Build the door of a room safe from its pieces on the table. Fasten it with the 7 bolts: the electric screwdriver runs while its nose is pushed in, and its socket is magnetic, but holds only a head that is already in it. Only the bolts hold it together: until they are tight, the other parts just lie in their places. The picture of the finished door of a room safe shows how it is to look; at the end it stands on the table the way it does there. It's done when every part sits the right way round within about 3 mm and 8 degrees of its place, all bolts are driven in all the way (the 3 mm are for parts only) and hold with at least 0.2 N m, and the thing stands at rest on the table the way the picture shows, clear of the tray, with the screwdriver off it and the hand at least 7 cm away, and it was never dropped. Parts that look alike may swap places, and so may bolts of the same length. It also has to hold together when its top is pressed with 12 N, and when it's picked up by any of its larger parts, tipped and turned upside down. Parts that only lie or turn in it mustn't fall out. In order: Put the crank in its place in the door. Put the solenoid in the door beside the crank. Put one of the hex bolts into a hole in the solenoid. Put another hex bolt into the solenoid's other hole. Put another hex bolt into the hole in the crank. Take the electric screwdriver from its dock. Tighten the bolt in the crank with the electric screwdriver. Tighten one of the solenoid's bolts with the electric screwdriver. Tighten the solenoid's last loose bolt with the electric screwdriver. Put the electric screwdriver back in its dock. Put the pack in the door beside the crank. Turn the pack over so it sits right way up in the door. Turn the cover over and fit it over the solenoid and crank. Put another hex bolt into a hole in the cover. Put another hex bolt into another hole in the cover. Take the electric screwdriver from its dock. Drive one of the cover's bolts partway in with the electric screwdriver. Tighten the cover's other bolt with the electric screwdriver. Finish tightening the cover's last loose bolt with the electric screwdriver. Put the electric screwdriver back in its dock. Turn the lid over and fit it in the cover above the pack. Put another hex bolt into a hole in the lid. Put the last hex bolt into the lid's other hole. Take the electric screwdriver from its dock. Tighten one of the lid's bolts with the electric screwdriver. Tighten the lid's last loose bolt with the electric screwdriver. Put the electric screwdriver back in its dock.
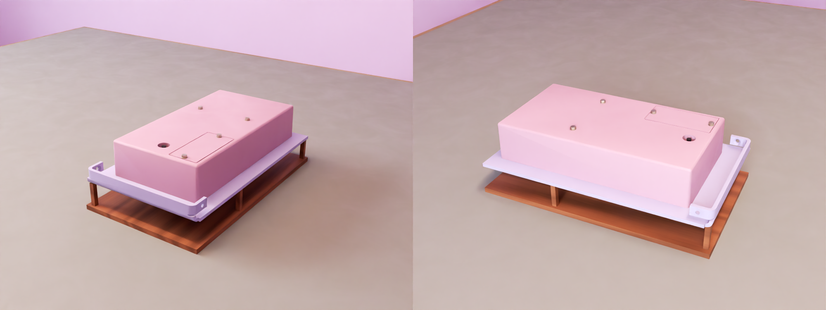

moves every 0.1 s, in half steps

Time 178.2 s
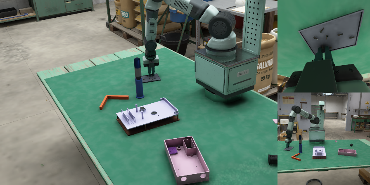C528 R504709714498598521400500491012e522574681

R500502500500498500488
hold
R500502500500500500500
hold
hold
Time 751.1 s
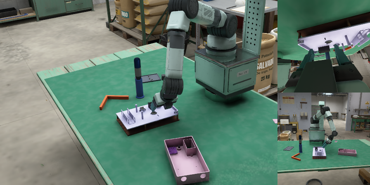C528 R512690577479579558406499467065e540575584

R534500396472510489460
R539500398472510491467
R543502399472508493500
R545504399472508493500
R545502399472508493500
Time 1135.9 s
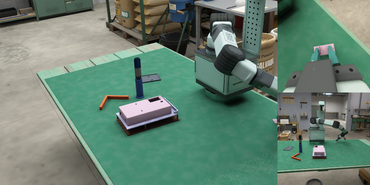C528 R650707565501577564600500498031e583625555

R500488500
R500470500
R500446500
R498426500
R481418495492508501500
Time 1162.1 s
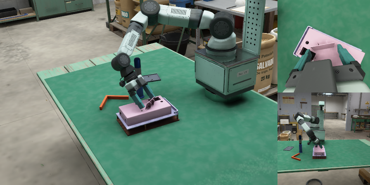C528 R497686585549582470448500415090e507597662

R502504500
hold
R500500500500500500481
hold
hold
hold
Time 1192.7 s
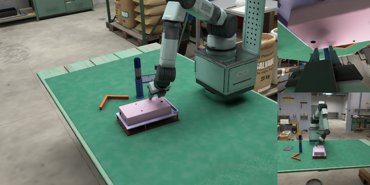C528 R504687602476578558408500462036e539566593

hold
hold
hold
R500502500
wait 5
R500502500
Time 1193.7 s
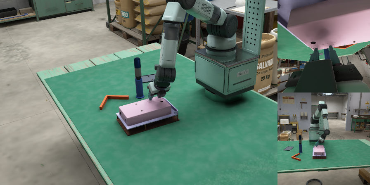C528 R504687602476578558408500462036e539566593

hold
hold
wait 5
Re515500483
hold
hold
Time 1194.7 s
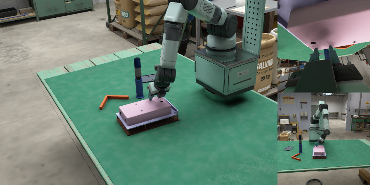C528 R504687602476578558408500462036e541566590

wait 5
R498502498
R500502498
hold
R502500500
hold
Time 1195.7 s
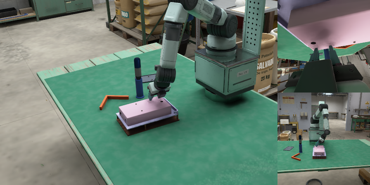C528 R505687602476578558408500462036e541566590

R500502502
hold
R498502502
hold
R498500500
hold
R500502498
R500502500
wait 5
Re510500490
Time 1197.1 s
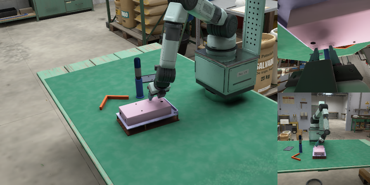C528 R504687602476578558408500462036e541566590

hold
hold
hold
hold
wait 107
R500496500
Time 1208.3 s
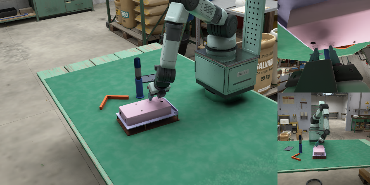C528 R504687602476578558408500462036e542566589

R500478502
R500456502
R500434502
R500418502500502500500
R501404504500504500500
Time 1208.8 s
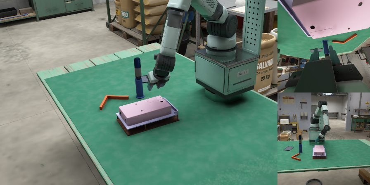C528 R505671602476578558407499463036e546556595

R500402510500512498488
R498414525495526497500
R497434541493540497500
R493454554492552499500
R492472556492558499500
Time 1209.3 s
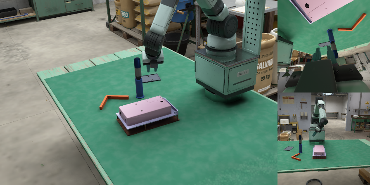C528 R504653612497582558400499495024e550544609

R492474560490564500500
R492476558490564502500
R490474561490566502500
R488476559491564504500
R487474561489566506500
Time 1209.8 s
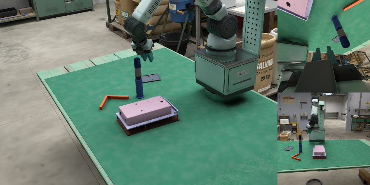C528 R501646628526587542415500553024e545542622

R489478561489566508500
R490486559491566508500
R492494556492564510500
R490498561492566512500
R493500562494564513500
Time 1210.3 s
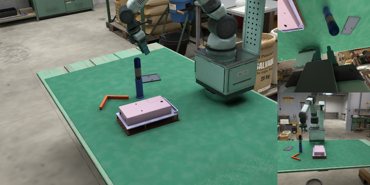C528 R498643644535593515461500592024e543541634

R493500564497566515500
R495500564497564515500
R495498564499564514500
R490498561500564514500
R491502563502564514500
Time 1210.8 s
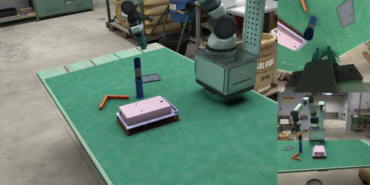C528 R496643661524597495521500598024e545539643

R492508567504566513500
R496514568506564513500
R501522573506564511500
R505526576508566509500
R507528576508564509500
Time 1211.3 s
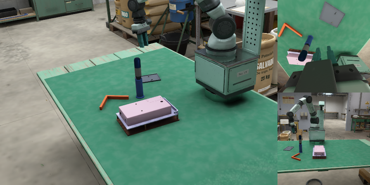C528 R496648680509599490574500568024e544539650

R507528574510564508500
R507530574511564506500
R507528572511562504500
R506528570509558505500
R505536564509554503500
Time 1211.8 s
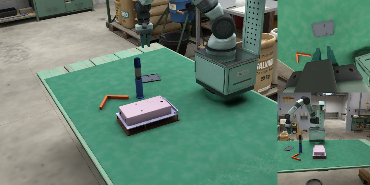C528 R498656700500600496599501517024e539543655

R504552554508546501500
R503576538506532501500
R502596524504518501500
R504604509502508500500
R502600502
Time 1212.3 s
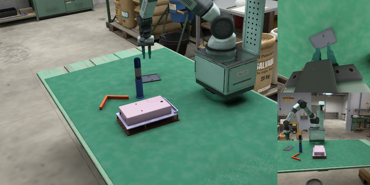C528 R499679707500600500600500495024e527556662

R502590500
R500578500
R498562500
R498550498
R500536498
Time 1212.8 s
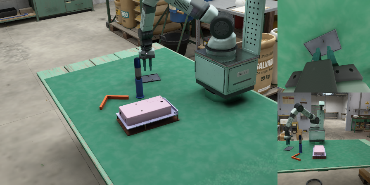C528 R499697707500600500600500496024e520568670

R500524498
R498512500
hold
R500500500
hold
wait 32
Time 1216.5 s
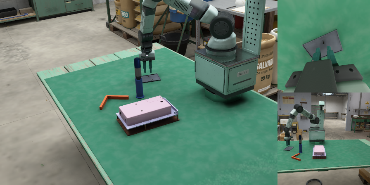C528 R499700707500600500600500496024e519570671

R500506500500500500488
R500518500
R500530500
R502536502
R502532502
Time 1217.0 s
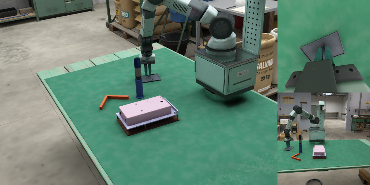C528 R499706707500600500600500496012e518575674

R502524500
R502516500
R500508500
hold
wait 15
R498502498
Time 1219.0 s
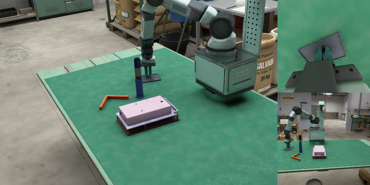C528 R499709707500600500600500496012e517577675

R498504498
hold
R500504500
hold
R500504500
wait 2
R500504500500500500488
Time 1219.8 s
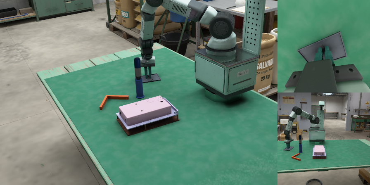C528 R499710707500600500600500496012e517578675

hold
R500502500
hold
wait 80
R500490500
R500472500
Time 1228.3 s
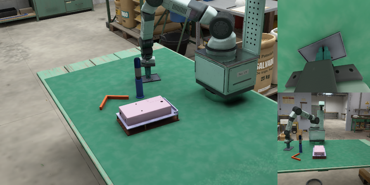C528 R499709707500600500600500496006e517577675

R500446500
R500424502
R500410500
R502400500
R504396499
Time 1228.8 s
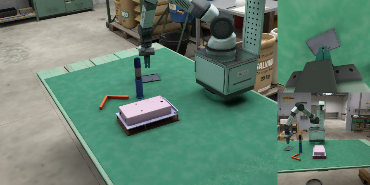C528 R499689707499600500600501496006e523563667

R502392500
R500390500
R498392498
R497392492498502500500
R497398484494502501500
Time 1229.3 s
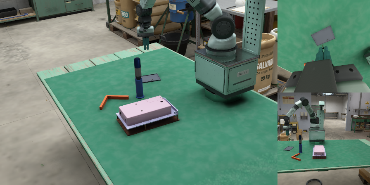C528 R499659706499600499600501495006e536547657

R494406465488502500500
R488418443482502499500
R486430423476502500500
R488438411472502501500
R487442405470504503500
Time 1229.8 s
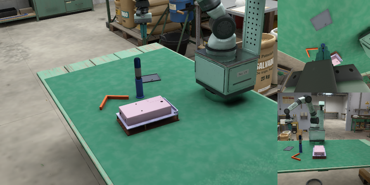C528 R496638690498598482600501493006e547537652

R485444403470504503500
R484448399468504502500
R486456397466504502500
R490466398462504505500
R493480404462504505500
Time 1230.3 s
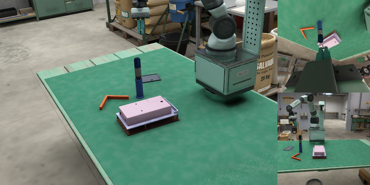C528 R493625663494589454599501489006e555533649

R496488407460506505500
R498492411460506505500
R498496411463504507500
R499500413463504507500
R500506411462504505500
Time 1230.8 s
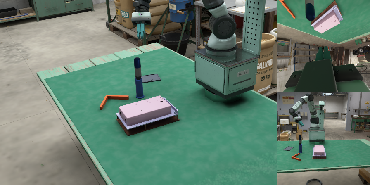C528 R492623638488567427599501485006e555533649

R502516410462504505500
R507530405465504506500
R512544406467506506500
R512550410468506506500
R515552412470504505500
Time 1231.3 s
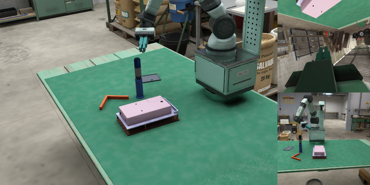C528 R494631614482540410598500480006e544539648

R516558418472504505500
R513564427475504507500
R509578446481504505500
R507594462488502502500
R504604479
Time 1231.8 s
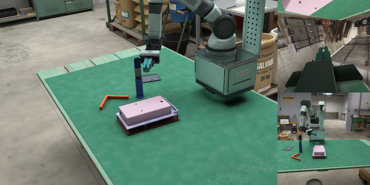C528 R497651596478520405597500478006e523558646

R503604493498500500500
R500598500e445596498
R498586502
R498572500
R498556500
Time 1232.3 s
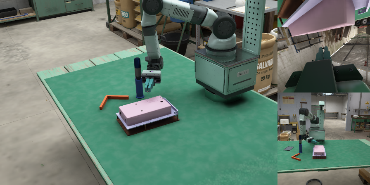C528 R497675595478519404597500478006e510583646

R498544500
R500532502
R500518502
R500508500
R500502500
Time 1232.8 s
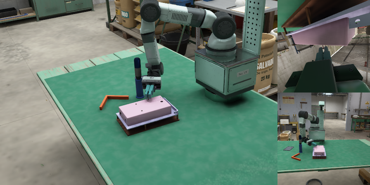C528 R497683595478519404597500478006e507590646

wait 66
R500502498
R498504498502500500500
hold
hold
hold
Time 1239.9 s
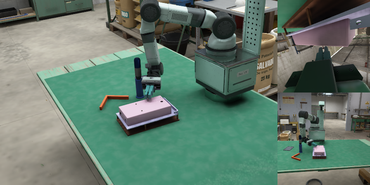C528 R497683595478520405597500478006e507590646

hold
hold
hold
hold
Re500500522
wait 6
R500502500
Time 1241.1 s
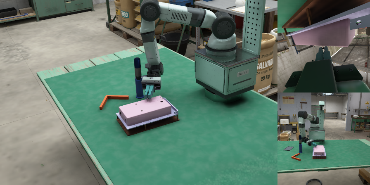C528 R497683595478520405597500478006e507590649

R500506500502500500500
R500504500
R500500500
R500498500
hold
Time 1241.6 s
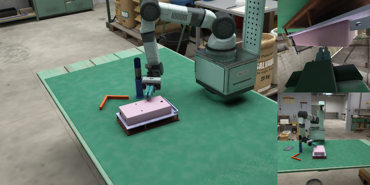C528 R497684595478521405597501478006e507590648

hold
hold
Re501498516
hold
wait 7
R500502500
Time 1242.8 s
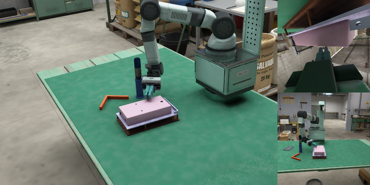C528 R497684595478521405597501478006e507590650

hold
R500502500
R500502500
R500504500
hold
